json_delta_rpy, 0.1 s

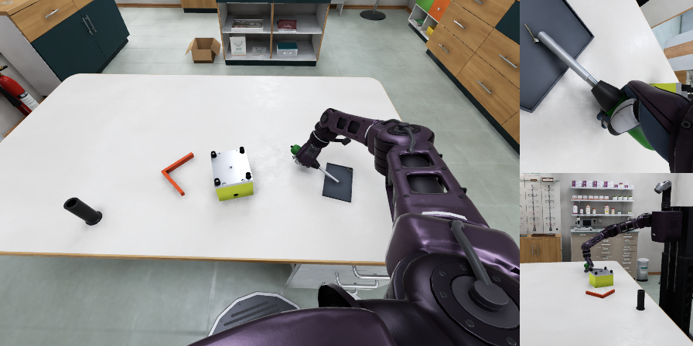R 540 -332 784, 47 -4 -88, -60 72 -35, 0, tips 11 38 99, 17 35 102, 5 27 99, -10 38 102, -24 41 91. Base. Head -18 54. Camera 121 -26 1396, 56 -18 -81, -31 -95 0

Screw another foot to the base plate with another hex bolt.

{"arm": {"position": {"x": 1.1, "y": 1.4, "z": 3.0}}}
